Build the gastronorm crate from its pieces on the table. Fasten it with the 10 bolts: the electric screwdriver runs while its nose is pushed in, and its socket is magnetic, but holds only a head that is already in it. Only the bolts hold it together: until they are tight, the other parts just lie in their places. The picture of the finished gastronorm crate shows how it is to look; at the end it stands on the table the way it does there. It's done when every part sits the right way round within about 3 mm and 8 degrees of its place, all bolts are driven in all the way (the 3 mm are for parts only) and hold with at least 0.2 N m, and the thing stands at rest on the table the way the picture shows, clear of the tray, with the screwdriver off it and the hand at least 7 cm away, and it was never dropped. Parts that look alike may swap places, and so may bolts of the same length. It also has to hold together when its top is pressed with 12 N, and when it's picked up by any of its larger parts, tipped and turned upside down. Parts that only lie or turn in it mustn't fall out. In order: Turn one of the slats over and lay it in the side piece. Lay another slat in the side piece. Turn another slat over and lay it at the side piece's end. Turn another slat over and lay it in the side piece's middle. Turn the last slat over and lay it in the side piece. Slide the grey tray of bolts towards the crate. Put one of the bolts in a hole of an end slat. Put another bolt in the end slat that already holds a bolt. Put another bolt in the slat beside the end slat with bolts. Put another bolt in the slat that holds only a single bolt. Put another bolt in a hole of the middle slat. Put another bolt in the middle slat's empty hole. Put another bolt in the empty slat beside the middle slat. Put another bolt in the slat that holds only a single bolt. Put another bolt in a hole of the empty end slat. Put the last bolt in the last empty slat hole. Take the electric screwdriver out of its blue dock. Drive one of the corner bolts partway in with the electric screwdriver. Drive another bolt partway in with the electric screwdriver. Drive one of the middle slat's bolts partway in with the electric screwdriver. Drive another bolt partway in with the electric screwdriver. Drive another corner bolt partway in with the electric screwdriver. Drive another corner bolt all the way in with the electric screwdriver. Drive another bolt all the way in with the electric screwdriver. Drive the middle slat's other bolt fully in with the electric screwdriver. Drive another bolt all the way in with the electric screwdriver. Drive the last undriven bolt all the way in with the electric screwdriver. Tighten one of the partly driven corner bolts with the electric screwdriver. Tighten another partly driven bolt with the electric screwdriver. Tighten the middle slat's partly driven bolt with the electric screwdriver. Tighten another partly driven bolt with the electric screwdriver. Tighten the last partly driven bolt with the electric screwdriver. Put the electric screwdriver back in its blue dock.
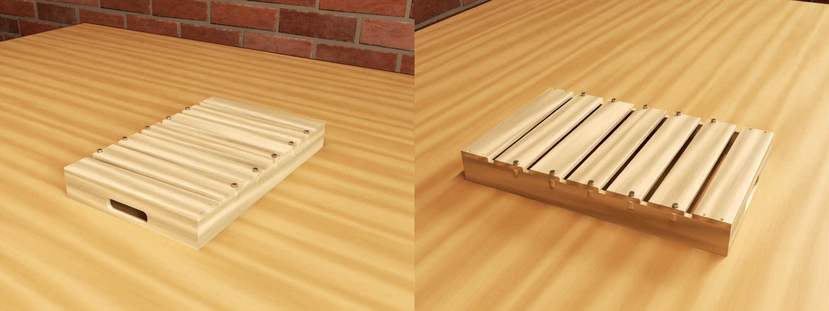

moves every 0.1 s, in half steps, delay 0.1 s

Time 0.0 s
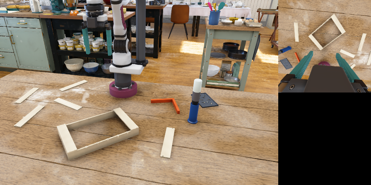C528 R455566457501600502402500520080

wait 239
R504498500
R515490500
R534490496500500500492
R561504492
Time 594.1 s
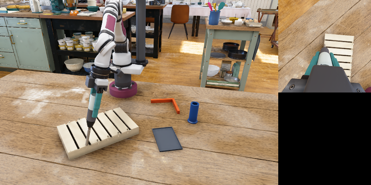C528 R454612417476596486447499585035

R523506513492500514500
R520502510496500511500
R514496508497500507500
R505490504
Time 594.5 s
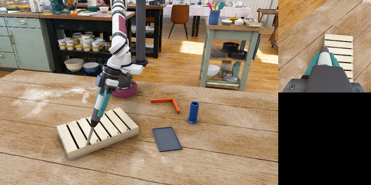C528 R458613419466592480447498585035

R500482500501500498500
R494474498507502488500
R490472498516502476500
R489474496521500468500
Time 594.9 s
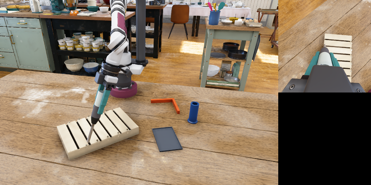C528 R458609419470594484448498585035

R490482494524500462500
R490490494520500465500
R490500492513500473500
R493504495508500484500
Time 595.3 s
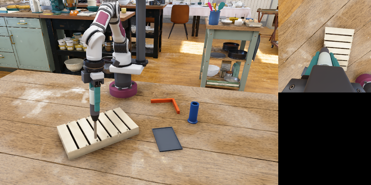C528 R457605419496600499447499585035

R497508497505500493500
R498506499
hold
hold
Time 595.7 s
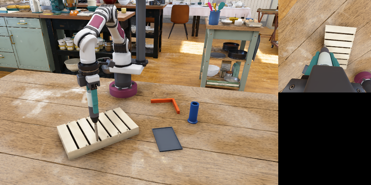C528 R456607418501600501447499585035

R500498500
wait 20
R498500499
R499502497
R499504497
R500504500
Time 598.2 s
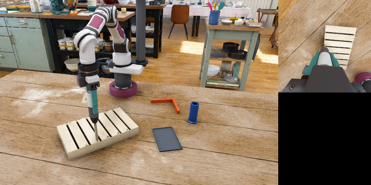C528 R456607418501600501447499585035

R498502499
R496500499
R499500497
R503500497
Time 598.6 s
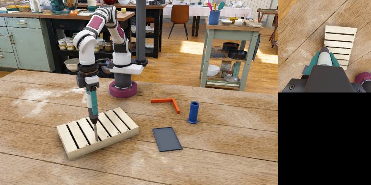C528 R455608417501600501447499585035

R504502500
R506502502
R502502505498500499500
R502502505
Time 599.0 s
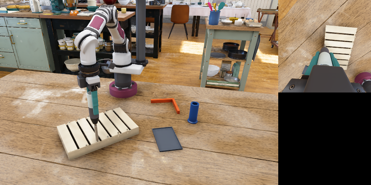C528 R456608418500600501447499585035

R500502506
R498502506
R495502502
R494502498
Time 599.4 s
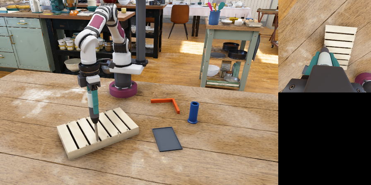C528 R456608418501600500447500585035

R499504497
hold
R503502499
hold
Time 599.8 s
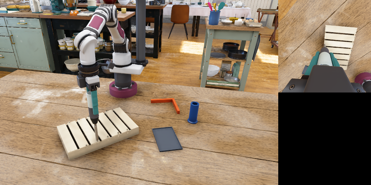C528 R456608418501600501447500585035

hold
hold
hold
hold
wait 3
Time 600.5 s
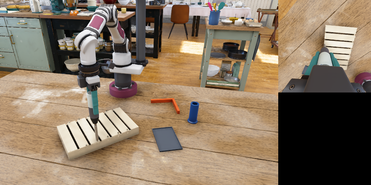C528 R456608418500600501447499585035

hold
hold
hold
hold
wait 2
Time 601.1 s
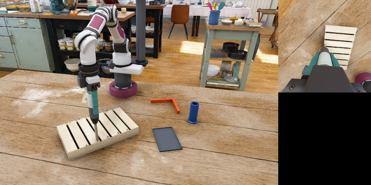C528 R456608418500600501447499585035

hold
hold
hold
hold
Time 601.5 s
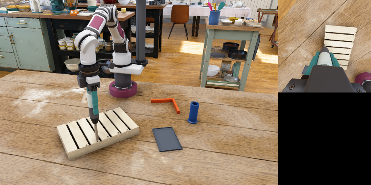C528 R456608418500600501447499585035

hold
R501500498
hold
R501502496
hold
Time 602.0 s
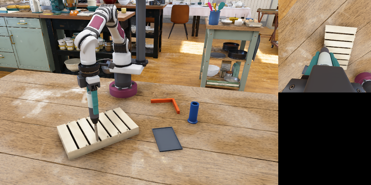C528 R456608418500600501447499585035

R503498499
hold
R501498503
hold
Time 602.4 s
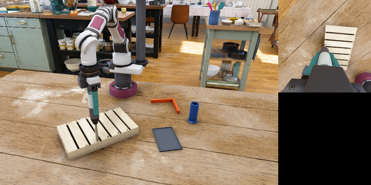C528 R456608418500600501447499585035

R499498502
R497498501
R496498499
hold
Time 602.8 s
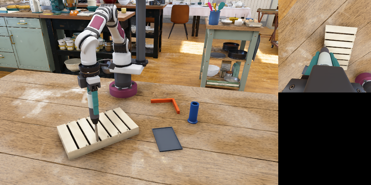C528 R456608418500600500447500585035

hold
R502500501
hold
hold
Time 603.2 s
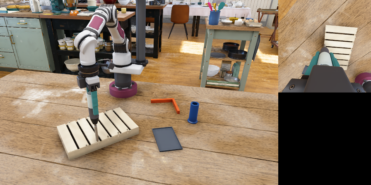C528 R456608418501600501447500585035

hold
hold
hold
hold
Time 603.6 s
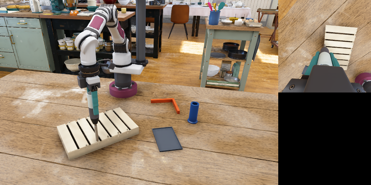C528 R456608418500600501447500585035

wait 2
R500502500
R500504500
R500506500
R500508500
R500508500
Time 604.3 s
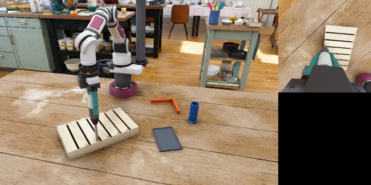C528 R456609418500600501447500585035

hold
R502506501
hold
hold
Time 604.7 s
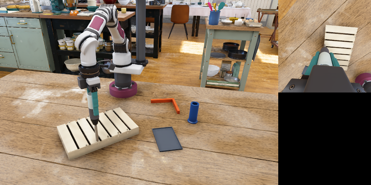C528 R456609418500600501447500585035

R500506500
hold
hold
hold
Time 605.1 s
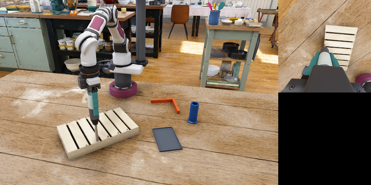C528 R456609418500600501447500585035

R500504500
R500500500
R499496502
hold
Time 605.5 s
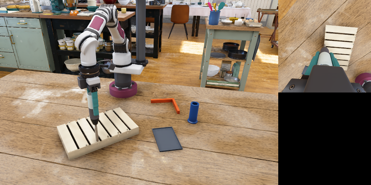C528 R456609418500600501447500585035

hold
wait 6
R500506500
R501510498
R500510500
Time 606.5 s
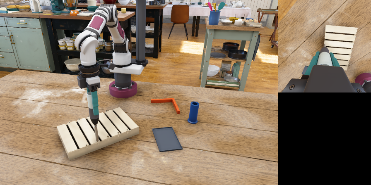C528 R456609418501600500447500585035

R500508500
hold
hold
hold
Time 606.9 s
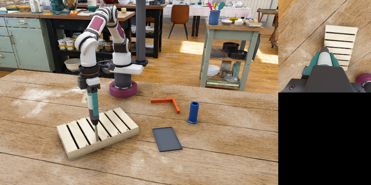C528 R456609418501600501447500585035

hold
R500506500
hold
hold
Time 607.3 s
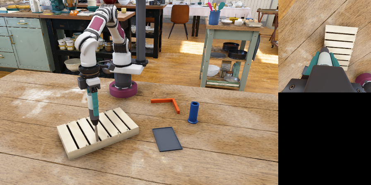C528 R456610418501600501447500585035

R500506500
hold
hold
R500506500
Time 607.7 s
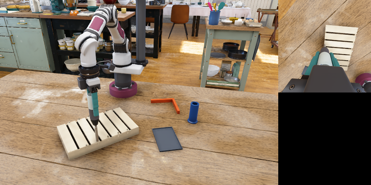C528 R456610418501600501447500585035

hold
hold
R500506500
hold
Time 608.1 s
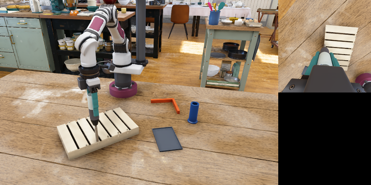C528 R456610418501600501447500585035

hold
R500506500
hold
hold
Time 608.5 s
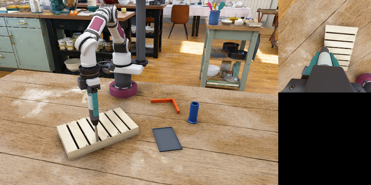C528 R456610418500600501447500585035

R500506500
hold
hold
R500506500
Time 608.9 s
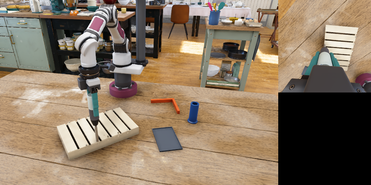C528 R456610418500600501447500585035

hold
R501506498
hold
R500508500
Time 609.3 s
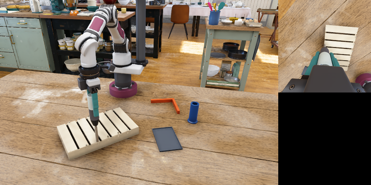C528 R456610418500600501447500585035

hold
R500506500500500500500
hold
hold
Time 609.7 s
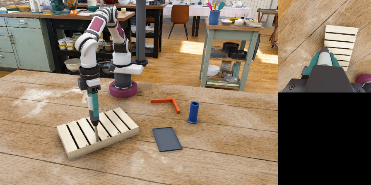C528 R456610418500600501447499585035

hold
R500500500
R498496499
hold
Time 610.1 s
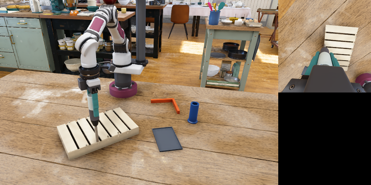C528 R456610418500600501447499585035

hold
R500502500
hold
hold
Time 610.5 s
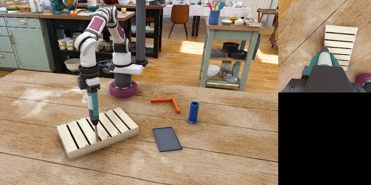C528 R456610418501600501447499585035

hold
hold
hold
hold
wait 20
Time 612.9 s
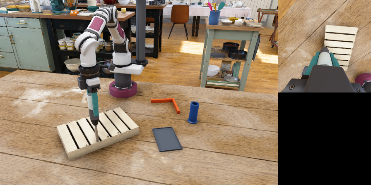C528 R456610418500600501447499585035

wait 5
R500500500
hold
R507500505499500504500
R514500508494500509500
R520500510493500512500
